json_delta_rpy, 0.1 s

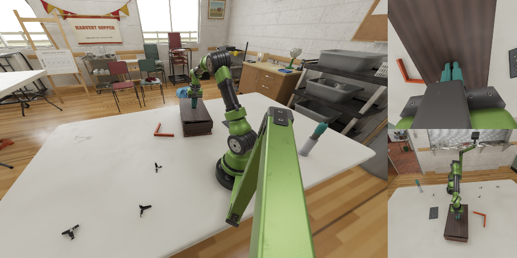R 357 -332 135, 7 1 -100, -83 -55 -6, 7. Camera 16 421 561, 33 -73 -60, -91 -41 0

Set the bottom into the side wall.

{"arm": {"position": {"x": -0.8, "y": 0.7, "z": -1.2}, "grip": 0.00}}
